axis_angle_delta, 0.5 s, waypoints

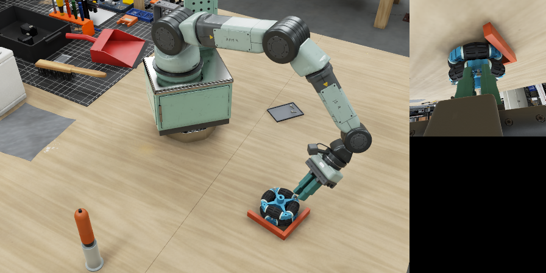R 465 218 70, 7 -64 -76, 99 12 -1, 13. Camera 1254 -290 1082, -72 20 -66, 27 96 0

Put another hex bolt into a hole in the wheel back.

position: -4.8 3.2 3.8; rotation: 0.98 -0.17 -0.10 9.6
